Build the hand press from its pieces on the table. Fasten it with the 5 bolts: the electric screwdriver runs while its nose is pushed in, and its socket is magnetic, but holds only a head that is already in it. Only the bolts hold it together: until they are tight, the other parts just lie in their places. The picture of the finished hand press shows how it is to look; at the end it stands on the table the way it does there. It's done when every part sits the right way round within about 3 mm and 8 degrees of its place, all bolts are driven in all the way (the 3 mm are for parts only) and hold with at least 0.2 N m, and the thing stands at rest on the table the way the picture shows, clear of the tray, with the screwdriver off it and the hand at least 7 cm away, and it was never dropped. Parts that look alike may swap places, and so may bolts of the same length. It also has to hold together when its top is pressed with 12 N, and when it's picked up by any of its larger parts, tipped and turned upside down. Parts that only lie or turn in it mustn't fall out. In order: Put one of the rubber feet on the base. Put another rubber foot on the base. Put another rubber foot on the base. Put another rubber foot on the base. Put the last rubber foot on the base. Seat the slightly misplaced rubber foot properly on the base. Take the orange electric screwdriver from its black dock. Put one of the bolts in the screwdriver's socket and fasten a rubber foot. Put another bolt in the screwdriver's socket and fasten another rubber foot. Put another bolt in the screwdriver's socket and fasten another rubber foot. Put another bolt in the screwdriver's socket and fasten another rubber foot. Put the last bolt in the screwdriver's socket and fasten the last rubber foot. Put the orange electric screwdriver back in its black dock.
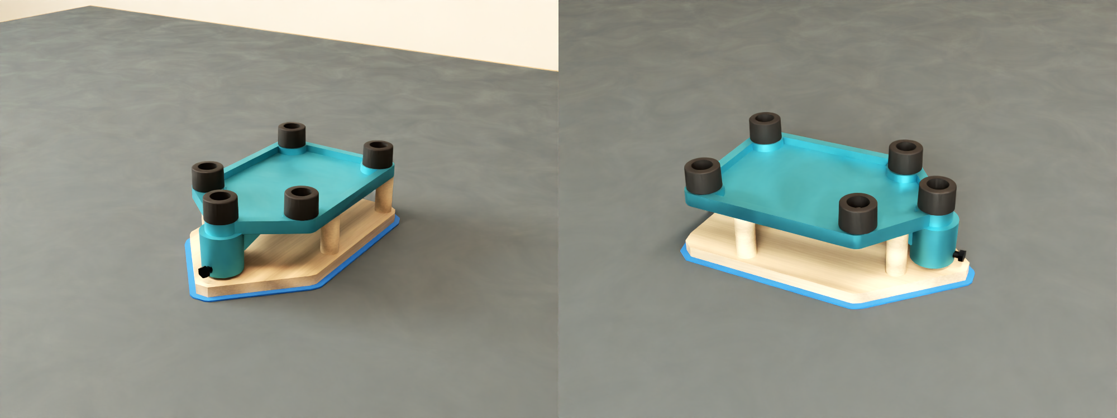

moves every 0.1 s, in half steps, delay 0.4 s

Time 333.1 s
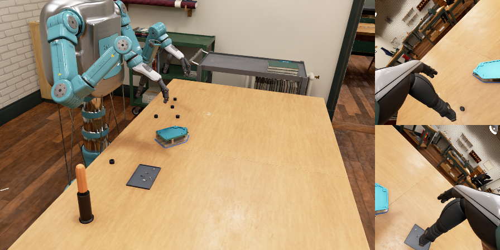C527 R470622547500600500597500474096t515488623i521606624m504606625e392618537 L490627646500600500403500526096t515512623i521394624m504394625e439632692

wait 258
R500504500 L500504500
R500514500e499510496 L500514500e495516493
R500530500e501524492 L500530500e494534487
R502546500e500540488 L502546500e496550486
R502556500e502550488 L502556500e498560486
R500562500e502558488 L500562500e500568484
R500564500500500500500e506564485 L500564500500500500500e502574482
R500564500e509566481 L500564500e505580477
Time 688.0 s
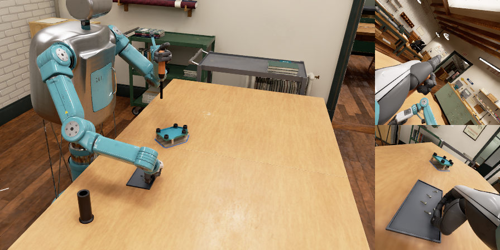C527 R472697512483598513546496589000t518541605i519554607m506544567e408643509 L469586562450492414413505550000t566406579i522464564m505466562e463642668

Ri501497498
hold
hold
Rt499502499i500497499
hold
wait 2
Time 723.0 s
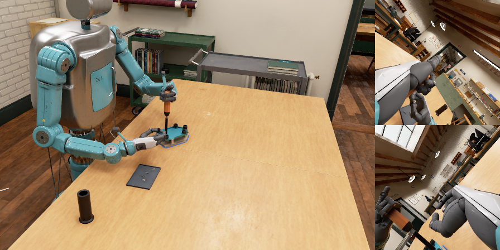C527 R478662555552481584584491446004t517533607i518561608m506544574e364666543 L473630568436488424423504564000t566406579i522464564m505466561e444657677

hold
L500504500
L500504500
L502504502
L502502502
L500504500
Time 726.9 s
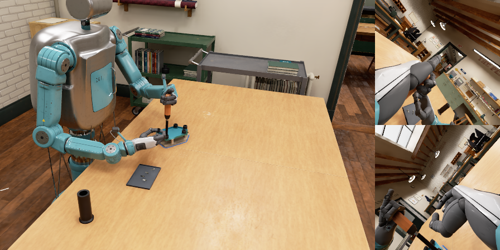C527 R478662555552481584584491446004t517533607i518561608m506544574e364666543 L473634568436489424423505564000t566406579i522464564m505466561e441659674

hold
L500510500
hold
hold
hold
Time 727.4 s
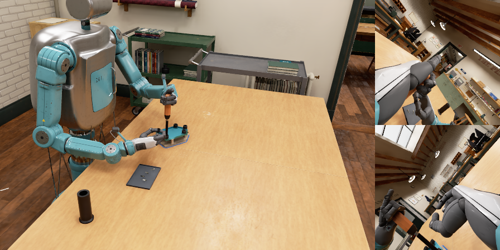C527 R478662555552481584584491446004t517533607i518561608m506544574e364666543 L473635568436489424423505564000t566406579i522464564m505466561e441659674

hold
hold
hold
Le475512477
hold
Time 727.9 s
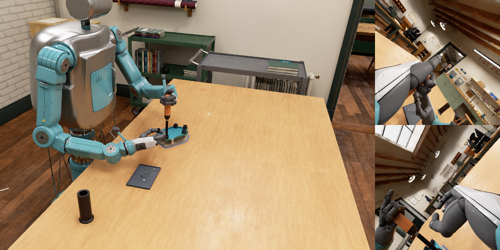C527 R478662555552481584584491446004t517533607i518561608m506544574e364666543 L473635568436489424423505564000t566406579i522464564m505466561e440660674

hold
hold
L502508502
hold
hold
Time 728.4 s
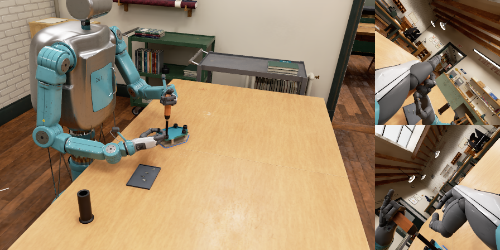C527 R478662555552481584584491446004t517533607i518561608m506544574e364666543 L473635568436489424423505564000t566406579i522464564m505466561e438661671

L500510500
hold
hold
hold
hold
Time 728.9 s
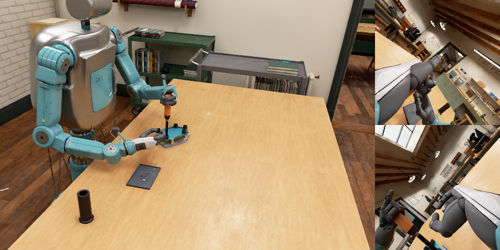C527 R478662555552481584584491446004t517533607i518561608m506544574e364666543 L473635568436489424423505564000t566406579i522464564m505466561e438661671

hold
hold
hold
L502510500
hold
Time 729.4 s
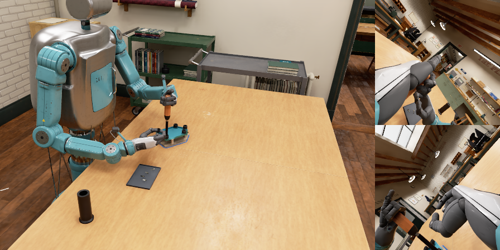C527 R478662555552481584584491446004t517533607i518561608m506544574e364666543 L473635568436489424423505564000t566406579i522464564m505466561e438661671

hold
hold
hold
hold
hold
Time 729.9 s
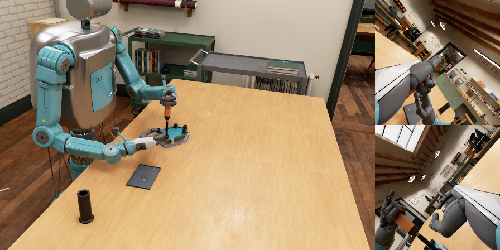C527 R478662555552481584584491446004t517533607i518561608m506544574e364666543 L473636568436489424423505564000t566406579i522464564m505466561e438661671

hold
hold
hold
hold
hold
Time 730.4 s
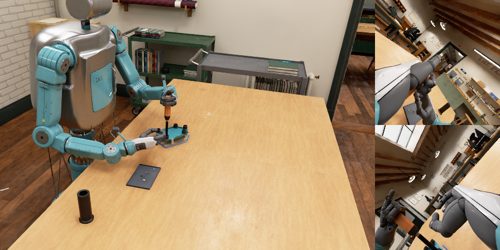C527 R478662555552481584584491446004t517533607i518561608m506544574e364666543 L473636568436489424423505564000t566406579i522464564m505466561e438661671

L500508502
hold
hold
hold
L502508500
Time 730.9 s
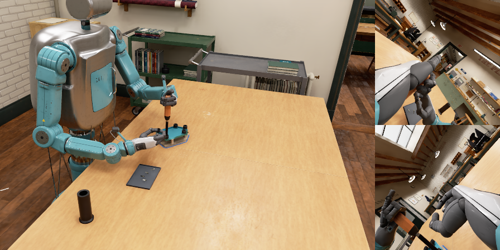C527 R478662555552481584584491446004t517533607i518561608m506544574e364666543 L473636568436489424423505564000t566406579i522464564m505466561e438661671

hold
hold
hold
hold
hold
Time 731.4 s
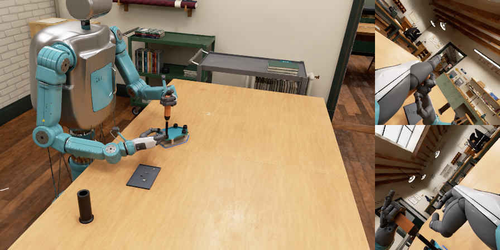C527 R478662555552481584584491446004t517533607i518561608m506544574e364666543 L473636568436489424423505564000t566406579i522464564m505466562e438661671

hold
hold
hold
hold
hold
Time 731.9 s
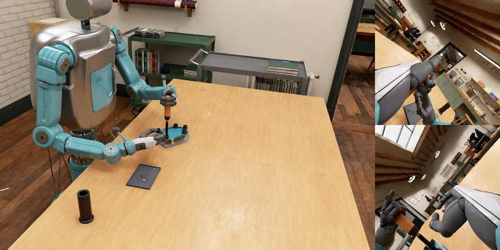C527 R478662555552481584584491446004t517533607i518561608m506544574e364666543 L473636568436489424423505564000t566406579i522464564m505466561e438661671

hold
hold
hold
hold
hold
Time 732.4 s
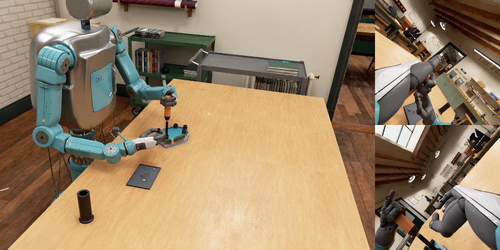C527 R478662555552481584584491446004t517533607i518561608m506544574e364666543 L473636568436489424423505564000t566406579i522464564m505466561e438661671

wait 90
R497504506496498501500 L500506502
R488508516490494503500 L500500500e503498508
R479514525485490508500 L500494500
R472518534481486511500 L500486500e516492512
R466522543477482511500 L502476500e523488517
R460526550473480512500 L502464502
R459528552471478512500 L500458500e526484513
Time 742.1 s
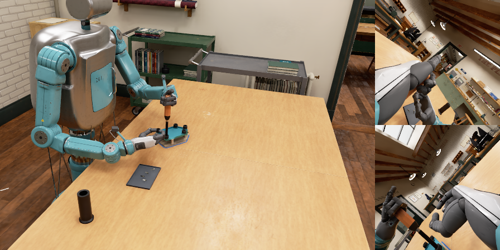C527 R475664558549488586586490450004t517533607i518561608m506544574e361665540 L473635568436489424423505564000t566406579i522464564m505466561e439660672

R459528554472478514500 L498448498
R459528554472478514500 L497436496500496500500
R459526552472478514500e513458416 L495426493500492500500
R458526548472478514500 L490416487502490498500
R459526540474478514500 L488410485500488498500
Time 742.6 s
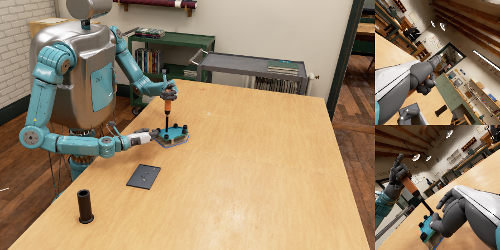C527 R465671571533514593594491468004t517533607i518561608m506544574e356659527 L473626568436488424423504564000t566406579i522464564m505466561e445657675

R467522525476486513500 L488408485500488500500
R476514505478496515500 L488408485500488500500e526480466
R486508488480510517500 L490416487500488500500e532472471
R495504478484522518500 L493430491500490500500e536466483
R500502470486530518500 L493446495500492500500e531470488
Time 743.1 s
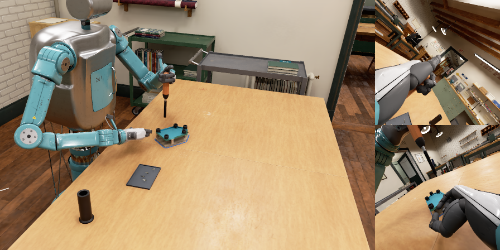C527 R454679583513539591599497487004t517533607i518561608m506544574e360650509 L471604565443488419418505557000t566406579i522464564m505466561e454651674

R501502464486532516500 L495460495502494500500
R502500457486532516500 L495476497e513488490
R504498453486532516500
R504498453486532516500
R504500453486532516500
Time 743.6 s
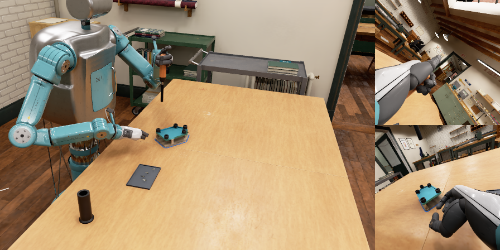C527 R452681576522554581594509468004t517533607i518561608m506544574e349655522 L470587562450488414414505550000t566406579i522464564m505466561e461644668

R504498453486532518500
R506498453486532518500
R506496455486530516500
R506496455486530516500
R506496455486532516500
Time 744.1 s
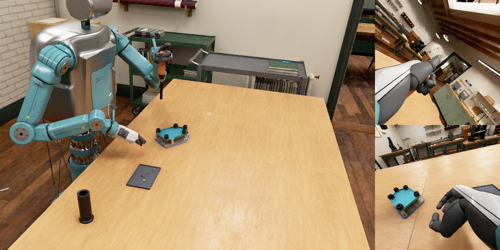C527 R454681563534567566579517441004t517533607i518561608m506544574e346659536 L469586562450488414413505550000t566406579i522464564m505466561e462643668

R508498455486532518500
R508500455486530518500e543512506
R506500453486530516500e544508484
R506498453486532516500e546508484 L500500498
R508498453486532516500
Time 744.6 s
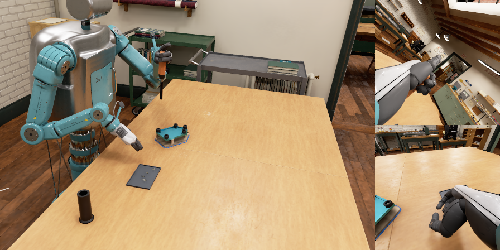C527 R455680550539580546556519419004t517533607i518561608m506544574e354664545 L469586562450488414413505550000t566406579i522464564m505466561e462643668

R508498455486530518500
R508500455486530518500e558506496
R508500455486532518500e558500478
R508498453486532516500
R508498453486532516500e557496486 L500498500
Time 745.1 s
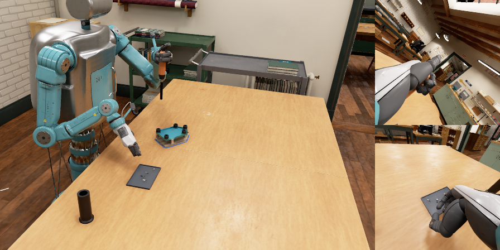C527 R457681537536590525528515405004t517533607i518561608m506544574e366666543 L469586562450488414413505550000t566406579i522464564m505466561e462643668

R508500455486530518500
R508500458488528516500
R506504469490524514500
R503516479493516509500
R502530488
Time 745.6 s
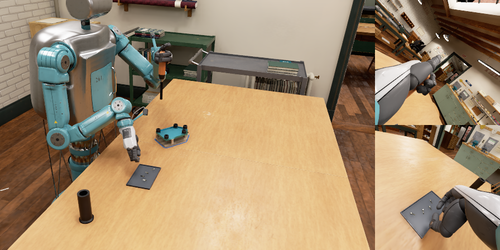C527 R459681524526596505498505400004t517533607i518561608m506544574e381666540 L469586562450488414413505550000t566406579i522464564m505466561e462643668

R499534494
R498528500
R500516502
R500508500
hold
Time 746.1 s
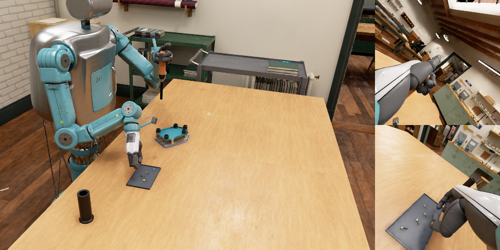C527 R459685518520598497486500401004t517533607i518561608m506544574e386665540 L469586562450488414413505550000t566406579i522464564m505466561e462643668

hold
hold
hold
hold
hold
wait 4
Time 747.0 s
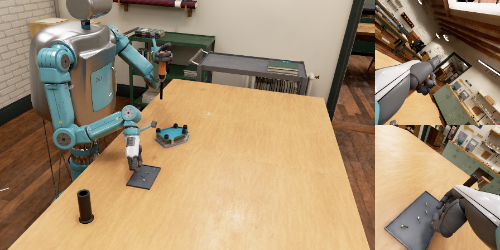C527 R459688518520598497486500401004t517533607i518561608m506544574e384666541 L469586562450488414413505550000t566406579i522464564m505466561e462643668

hold
R500502500
R502504500
R504508499
R508512497
R508516497
R510518497
R508518497
R506516497
R504514497
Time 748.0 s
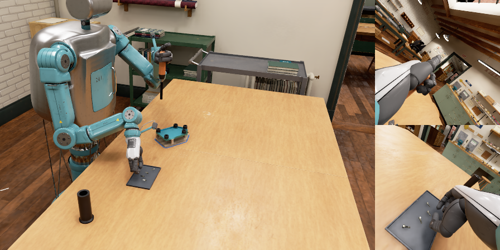C527 R460690518520598497486500401004t517533607i518561608m506544574e384666541 L469586562450488414413505550000t566406579i522464564m505466561e462643668

R502512500
R502510500
R500510500
R500508500
hold
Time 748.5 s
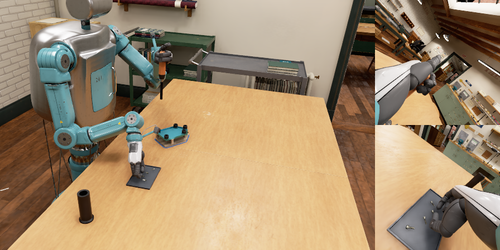C527 R462695517520598497486500401004t517533607i518561608m506544574e385666542 L469586562450488414413505550000t566406579i522464564m505466561e462643668

R500502500
hold
hold
hold
hold
hold
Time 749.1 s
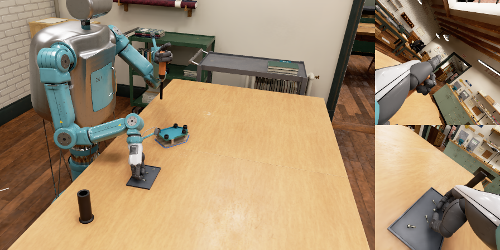C527 R462696517520598497486500401004t517533607i518561608m506544574e384666542 L469586562450488414413505550000t566406579i522464564m505466561e462643668

hold
R500502500
hold
R498502500
R498502500
R500502500
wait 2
R500502500
hold
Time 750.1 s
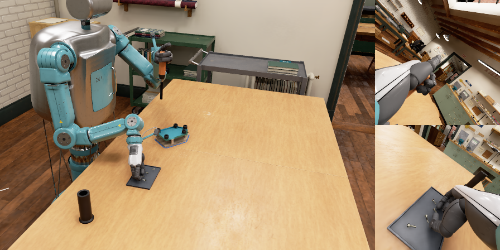C527 R462697517520598497486500401004t517533606i518561608m506544574e384666542 L469586562450488414413505550000t566406579i522464564m505466561e462643668

hold
Re498506533
Rt500501500i500499500
R498496502i500498499
R500498500t501503499i501496499m500500498
R502508500t501506498i501495498m500500497
R502508500t501505498m500500497
R500502500t500503499m500500497
Rt500502500i500498500m500500497
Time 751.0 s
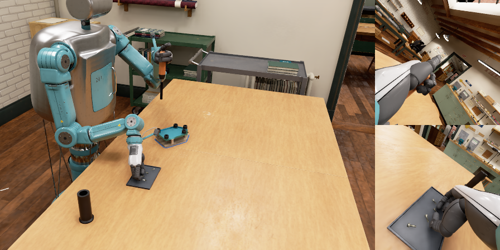C527 R462697517520598498486500401003t517534606i518560607m506544574e384667546 L469586562450488414413505550000t566406579i522464564m505466561e462643668

Rt500502500i500498500m500500497
R500502500i500498500m500500497
Rt500503499i501497499m500500497
Rm500500497
R500504500m500500497
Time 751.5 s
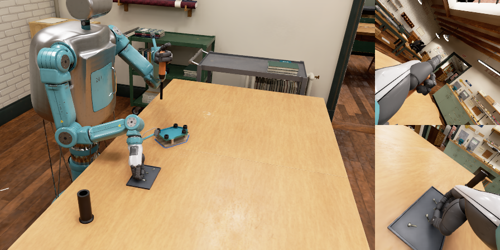C527 R462697517520598497486500401000t518540604i519555606m507544569e384667546 L469586562450488414413505550000t566406579i522464564m505466561e462643668

hold
Rm500501498
hold
hold
hold
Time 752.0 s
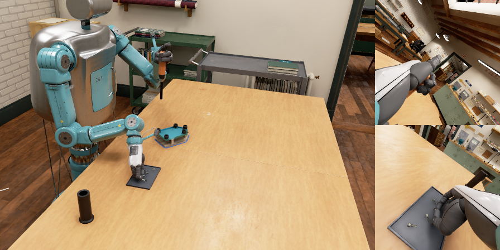C527 R462697517520598497486500401000t519540604i520554606m507544564e384667546 L469586562450488414413505550000t566406579i522464564m505466561e462643668

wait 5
Re509504598
hold
Rt500503499i500497499
R498504498
hold
hold
hold
